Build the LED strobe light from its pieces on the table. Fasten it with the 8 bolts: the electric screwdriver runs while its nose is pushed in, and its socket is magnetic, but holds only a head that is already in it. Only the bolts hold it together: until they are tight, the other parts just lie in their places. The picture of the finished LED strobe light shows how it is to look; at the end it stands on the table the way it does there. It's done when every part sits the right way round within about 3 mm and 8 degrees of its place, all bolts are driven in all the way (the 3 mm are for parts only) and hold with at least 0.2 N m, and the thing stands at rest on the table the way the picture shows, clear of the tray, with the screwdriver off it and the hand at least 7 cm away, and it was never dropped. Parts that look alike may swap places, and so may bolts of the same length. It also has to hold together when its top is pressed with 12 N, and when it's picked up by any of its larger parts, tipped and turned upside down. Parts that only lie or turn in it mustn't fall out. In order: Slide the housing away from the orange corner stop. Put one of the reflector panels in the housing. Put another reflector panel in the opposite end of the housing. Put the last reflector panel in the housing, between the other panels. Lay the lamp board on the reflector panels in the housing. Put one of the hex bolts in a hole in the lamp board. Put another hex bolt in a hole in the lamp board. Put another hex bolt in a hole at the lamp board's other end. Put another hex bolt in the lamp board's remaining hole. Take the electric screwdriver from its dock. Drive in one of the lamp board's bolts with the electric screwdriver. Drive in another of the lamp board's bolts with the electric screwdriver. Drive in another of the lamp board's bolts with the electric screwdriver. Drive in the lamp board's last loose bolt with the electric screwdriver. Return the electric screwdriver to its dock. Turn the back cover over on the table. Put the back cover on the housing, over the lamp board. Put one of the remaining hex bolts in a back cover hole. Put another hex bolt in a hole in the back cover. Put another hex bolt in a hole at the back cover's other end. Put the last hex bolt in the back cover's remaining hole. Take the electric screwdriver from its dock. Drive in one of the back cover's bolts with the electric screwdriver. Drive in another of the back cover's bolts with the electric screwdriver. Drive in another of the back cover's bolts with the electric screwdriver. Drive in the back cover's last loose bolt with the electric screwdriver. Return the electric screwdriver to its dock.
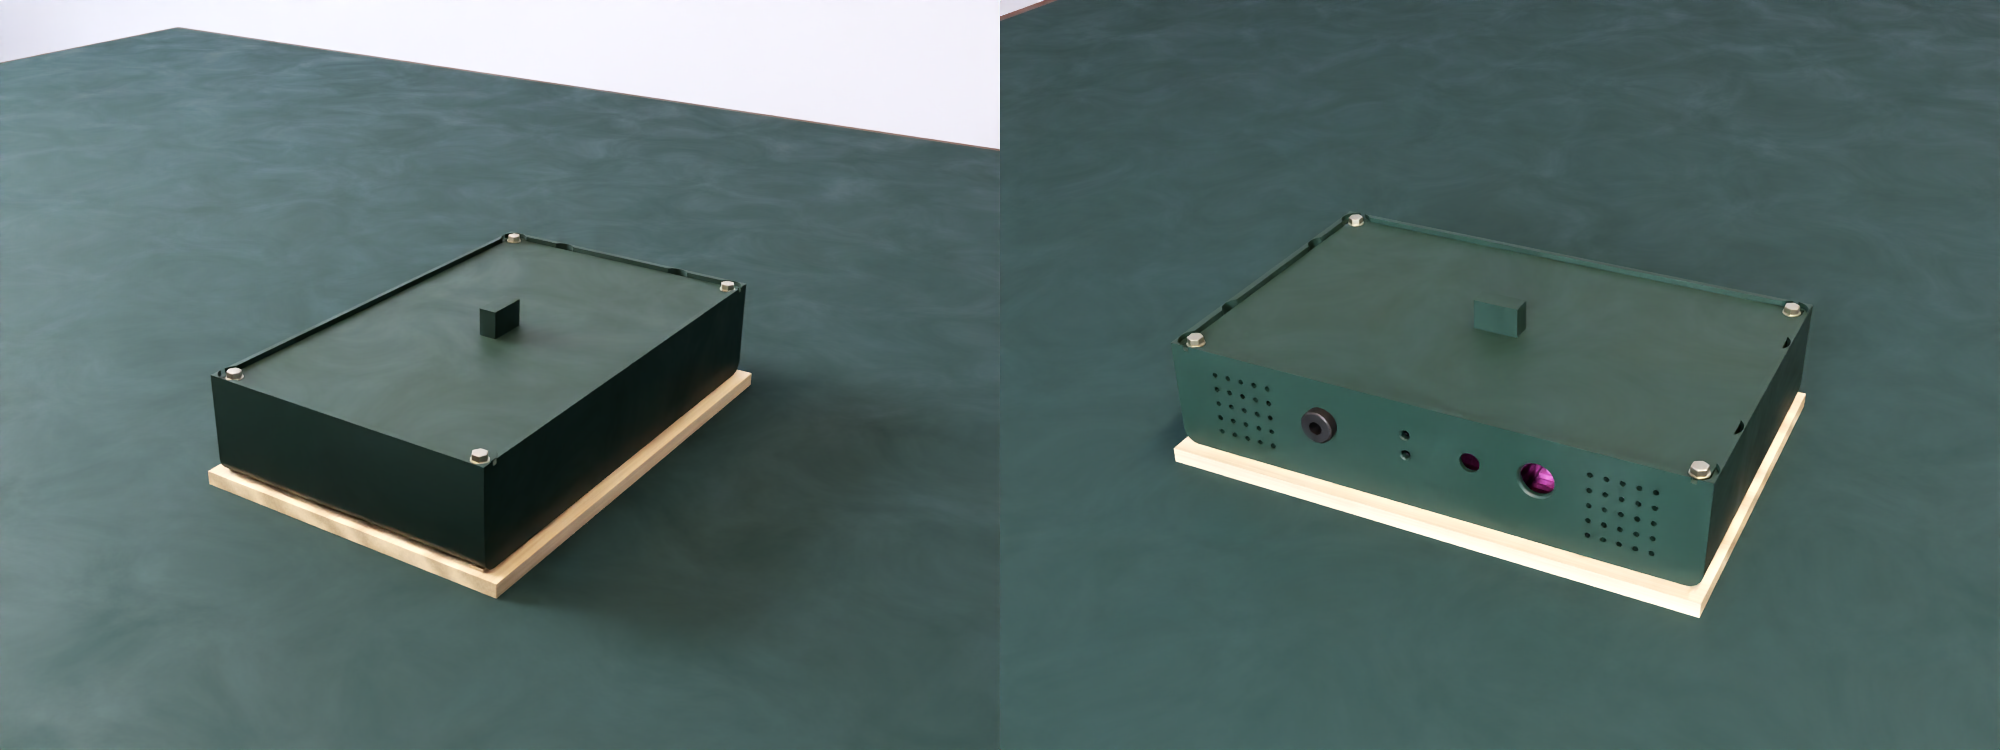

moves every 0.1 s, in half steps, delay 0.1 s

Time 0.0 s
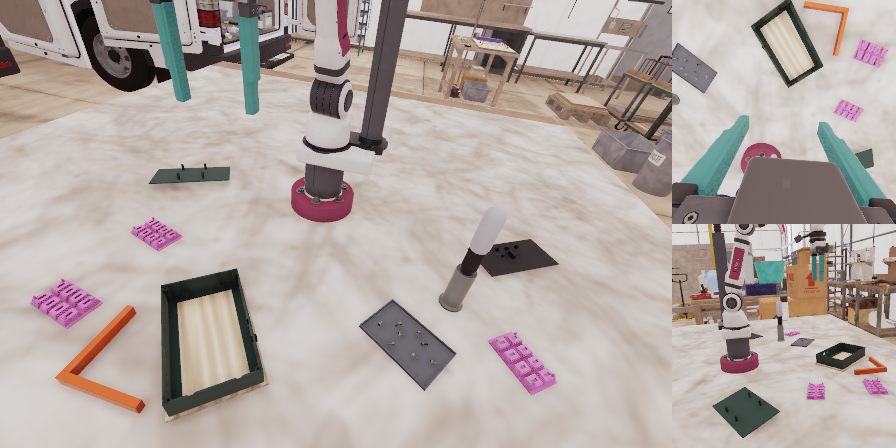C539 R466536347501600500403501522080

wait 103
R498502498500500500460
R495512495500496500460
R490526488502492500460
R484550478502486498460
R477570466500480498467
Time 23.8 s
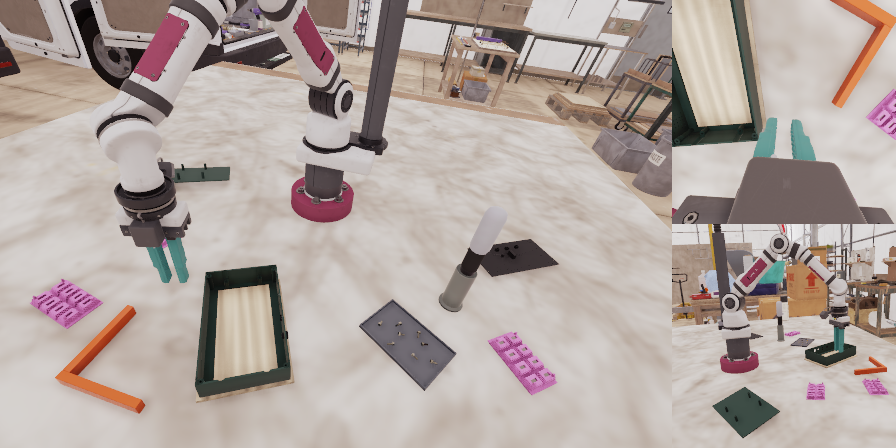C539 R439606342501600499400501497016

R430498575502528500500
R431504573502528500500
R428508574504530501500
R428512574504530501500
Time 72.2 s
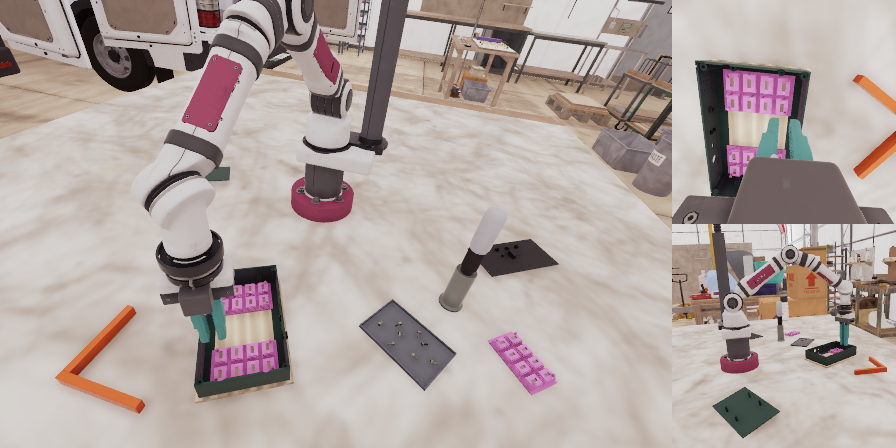C539 R465610314501600501403501474012

R540482503500486500500
R561474503500478500500
R578466507500470500500
R594462512500466498500
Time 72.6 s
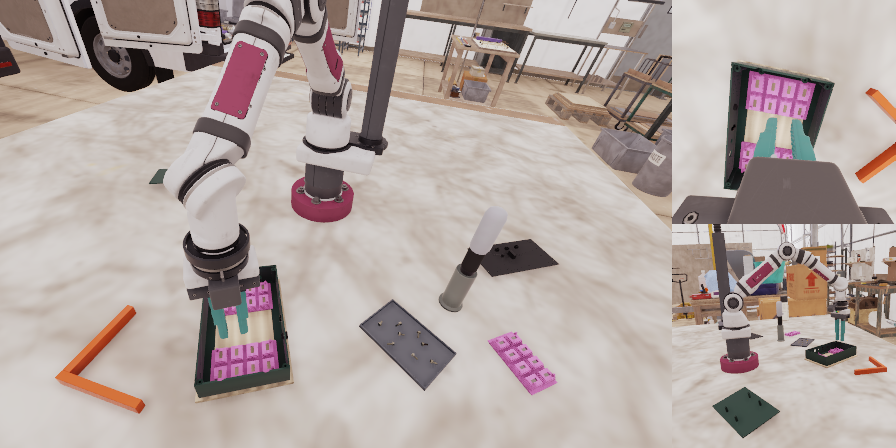C539 R474605315500600500407500463016

R601460514500462498500
R602458512500462498500
R600458512500462498500
R599460514500462498500
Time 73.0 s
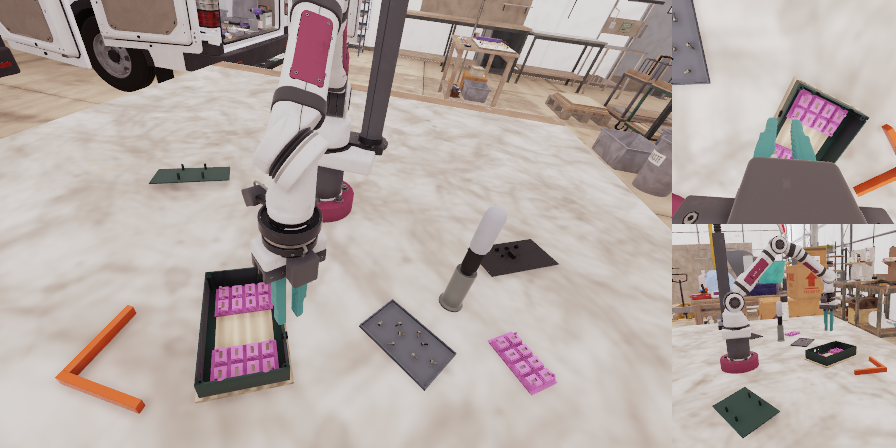C539 R494597318500600500420500440016

R599460514500460498500
R602456512500460498500
R606456513500462498500
R606456513500462498500
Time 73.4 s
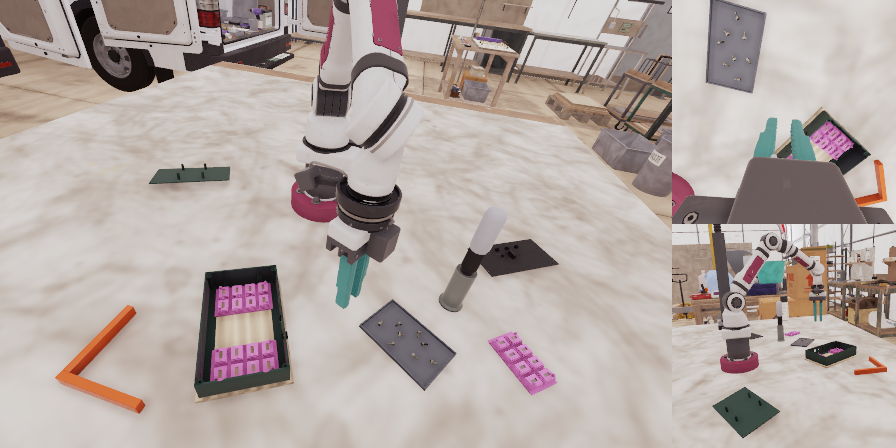C539 R518587321500600500442500418016

R606458513502462498500
R607460509500462498500
R608462510500462498500
R607462507500460498500
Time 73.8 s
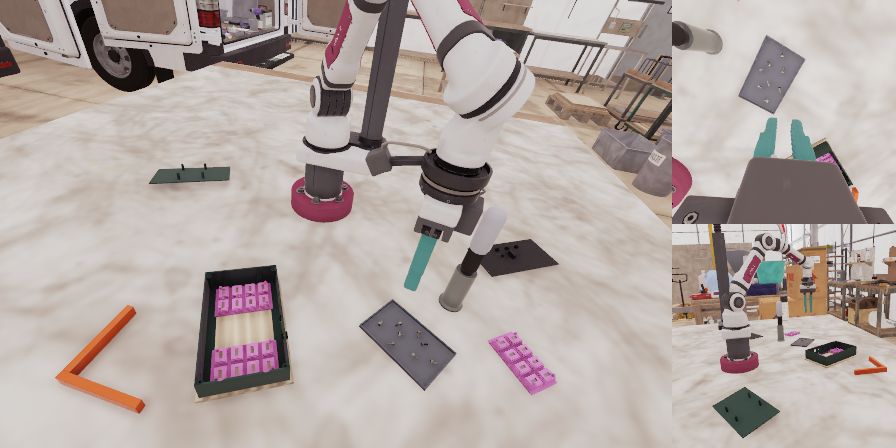C539 R536580323500600500463500407016

R605462509500460498500
R602460512500462498500
R599460514500462498500
R600462512500462498500
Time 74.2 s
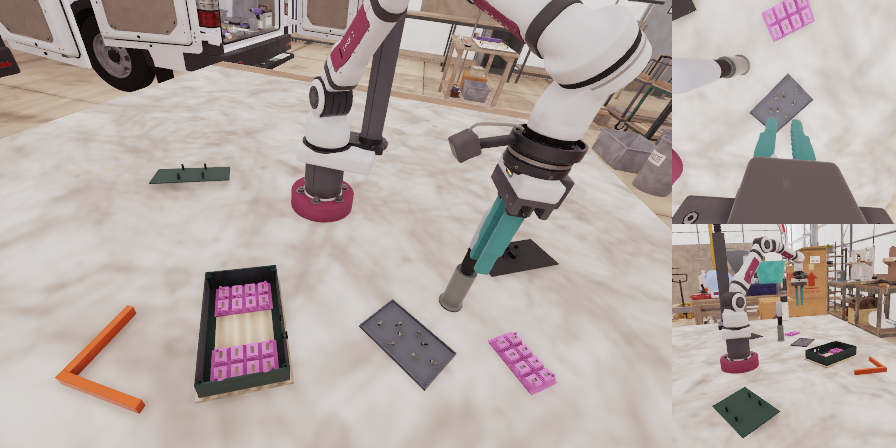C539 R557572325499600500490500401016

R600468512500462498500
R597476513500464498500
R587498513500468498500
R571526514502472500500
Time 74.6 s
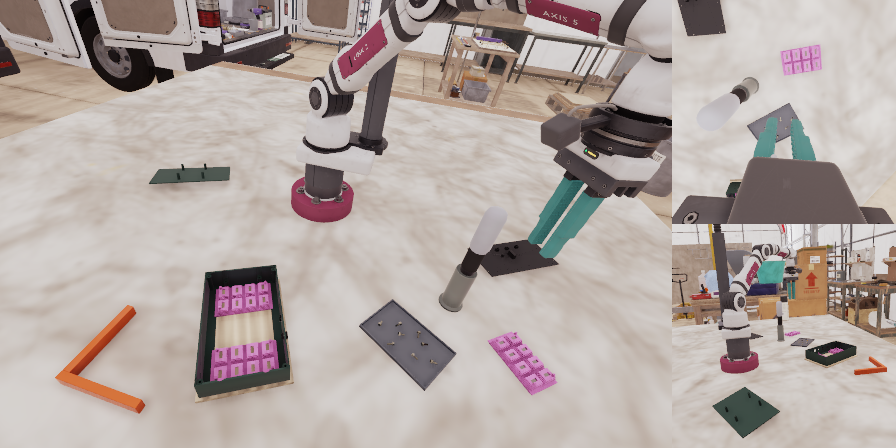C539 R577566328499600501516501401016

R552556514502478500500
R534584512502484500500
R525600506500490498500
R523606497498492498500
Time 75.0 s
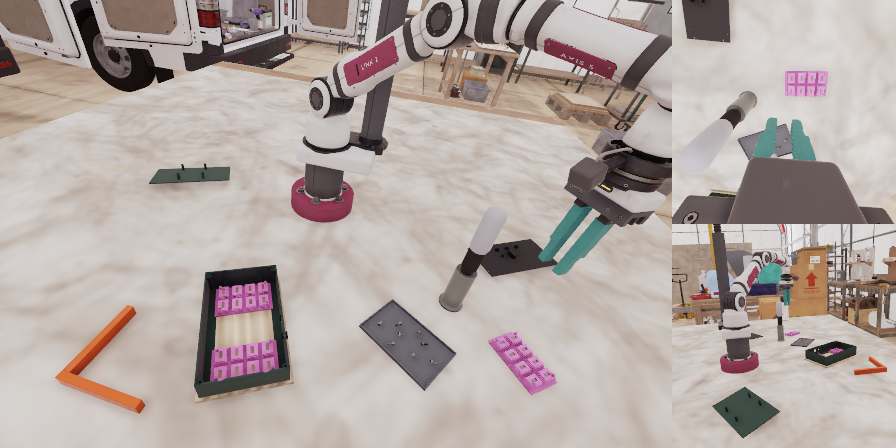C539 R587579331498600502530503405016

R523606497498492498500
R522606503498492498500
R521602505498494498500
R520592502498494498500
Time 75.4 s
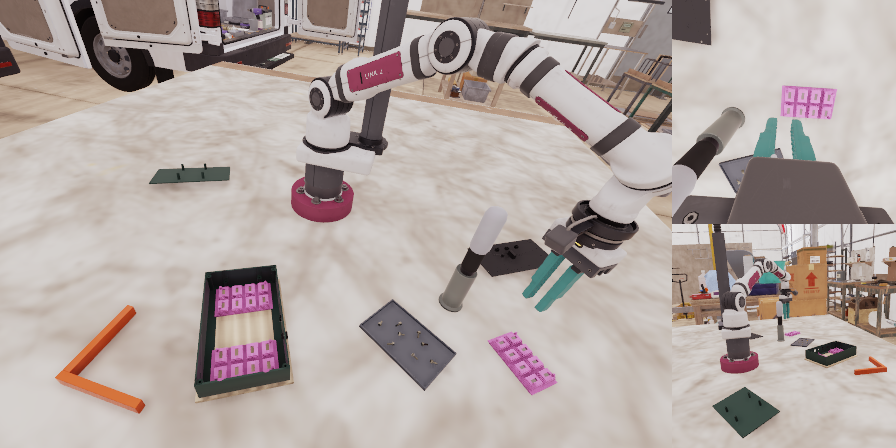C539 R591600331498600502535502406016

R516570502498496498500
R511544498498496498500
R507522497
R502508498
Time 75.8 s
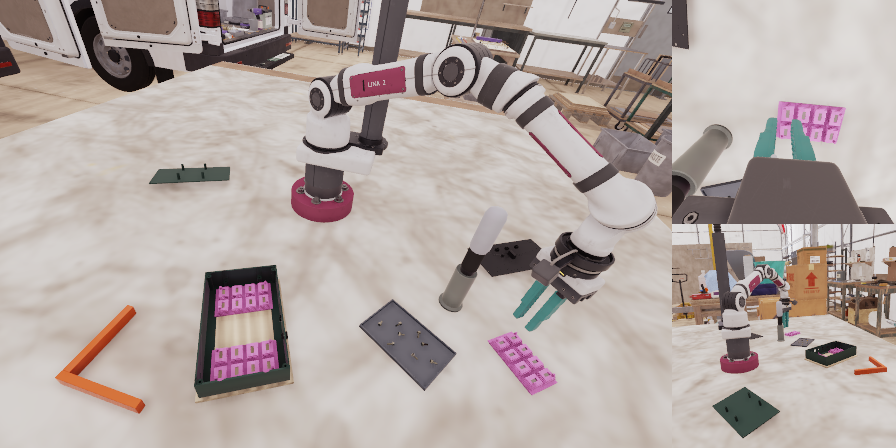C539 R594613332499600501538502408016

hold
hold
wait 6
R500502500
R500508500
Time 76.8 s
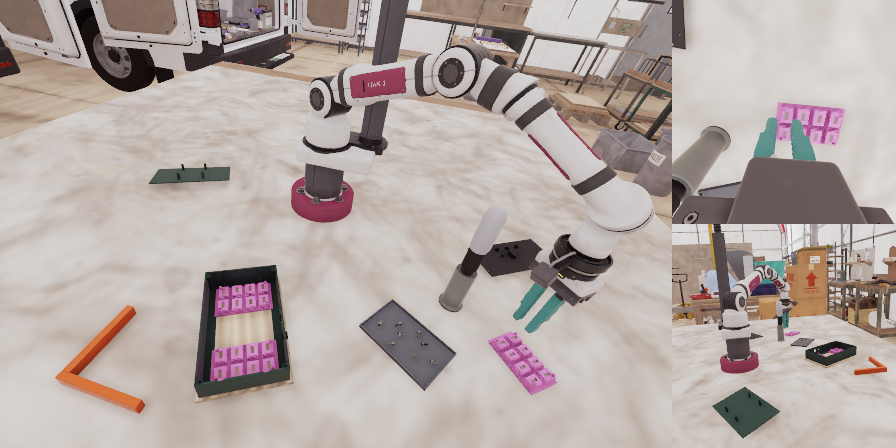C539 R594613332500600501538501408016

R502516500
R504526501
R506536501500502500500
R506536501
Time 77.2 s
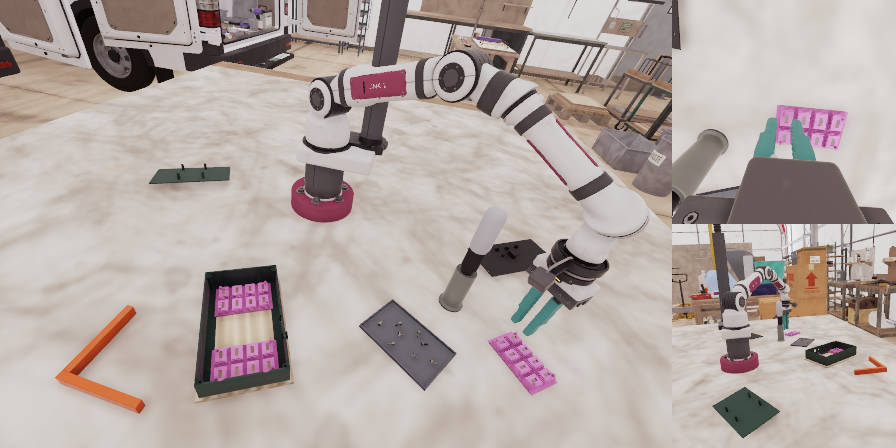C539 R595617332499600501538501408016

R502530500
R500520500
R500510500
hold
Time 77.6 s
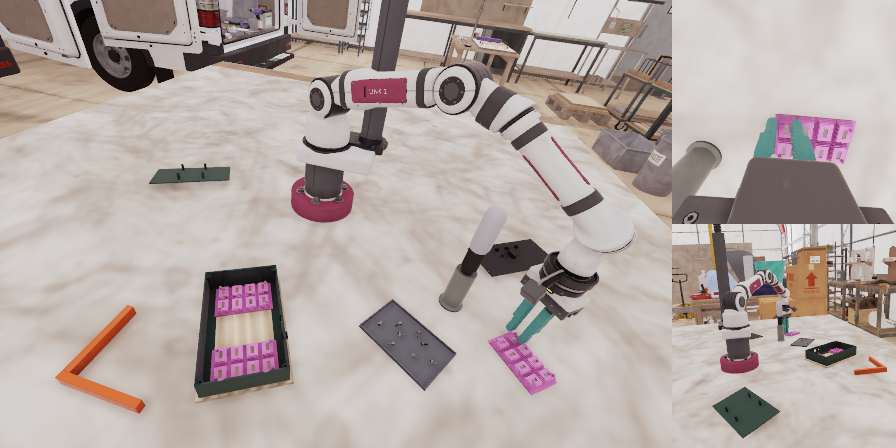C539 R595623332499600501538501407016

hold
R500504500500500500485
hold
hold
hold
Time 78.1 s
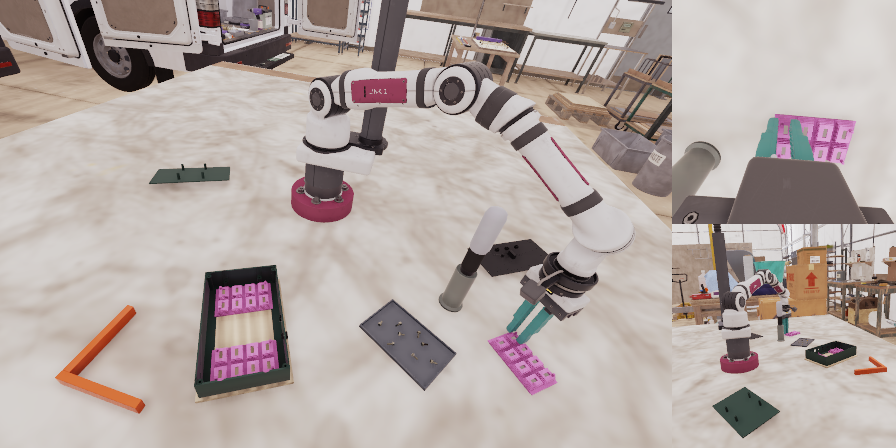C539 R595623332499600501537501407003

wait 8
R500500500
R500494500
R500478500
R500458498498504500500
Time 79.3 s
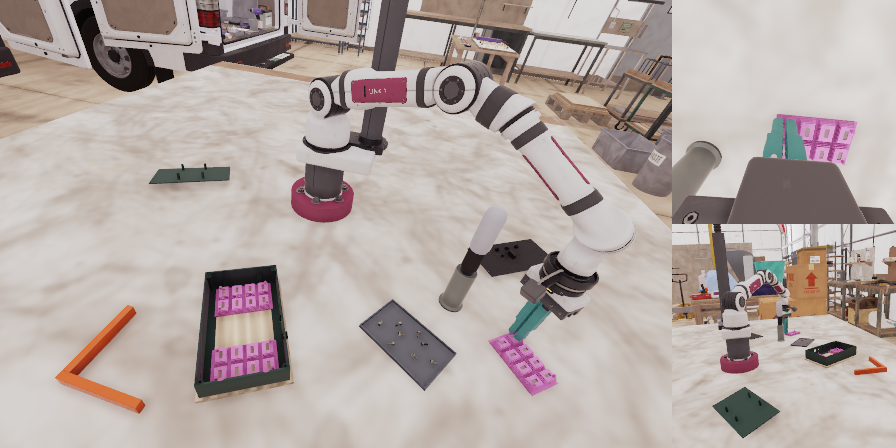C539 R595622332500600501537501407003

R498438498498508500500
R497418495500512500500
R493406496500514500500
R492400500500516500500
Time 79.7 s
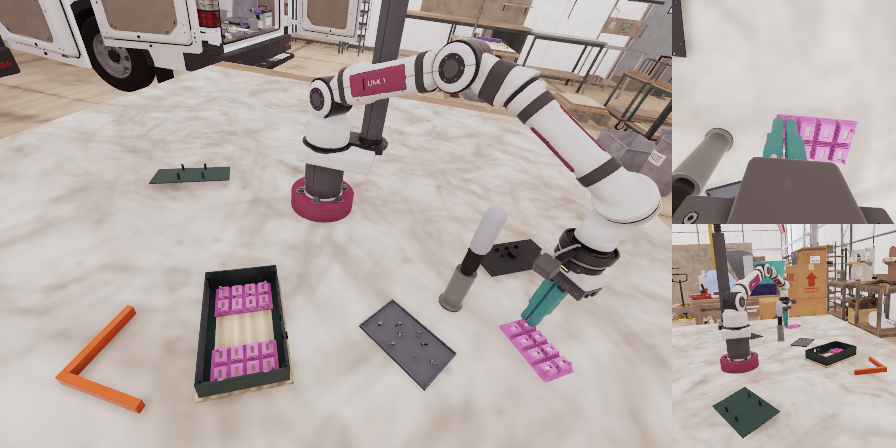C539 R595608331500600500532500405003

R494396501500516500500
R494394499502516500500
R492394498502516502500
R490392500502516502500
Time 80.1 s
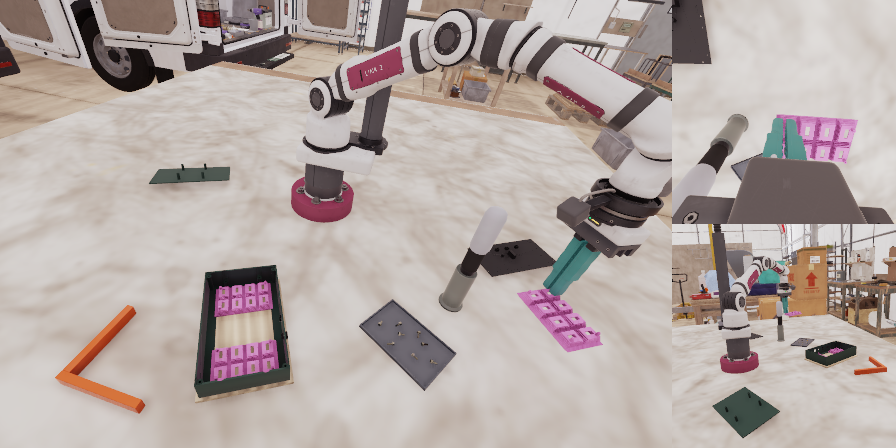C539 R594586331501600499520499402003

R486394499500518502500
R482402496502522500500
R478418497502530500500
R474440498504540501500
